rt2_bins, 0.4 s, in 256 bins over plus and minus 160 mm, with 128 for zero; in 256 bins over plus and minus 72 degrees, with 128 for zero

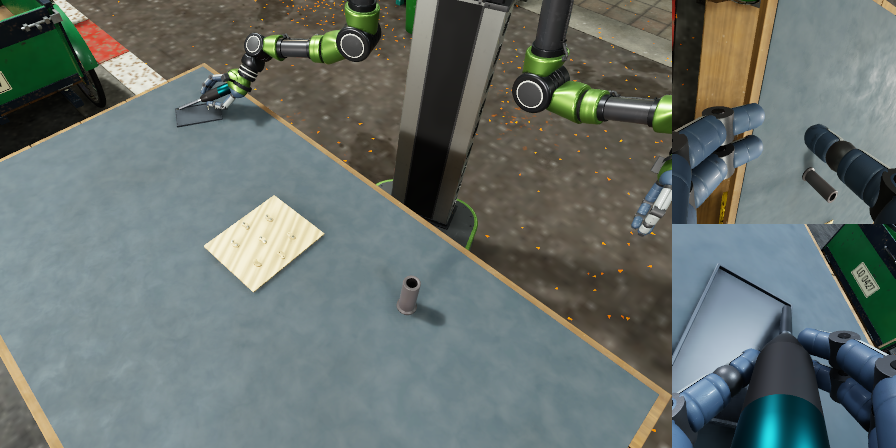R 224 -691 56, 42 -80 -43, -50 -60 62, 21, tips 0 -21 145, 12 17 146, -12 18 146. L 400 541 257, 54 -8 -84, 82 -15 55, 26, tips 0 22 146, 12 -21 147, -12 -21 147. Base. Camera 1194 251 992, -56 -28 -78, -44 90 0

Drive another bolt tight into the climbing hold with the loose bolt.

0 129 127 128 152 92 103 241 128 128 128 128 128 128 128 128 128 128 128 128 128 128 128 203 128 128 128 128 128 128 128 128 128 128 128 128
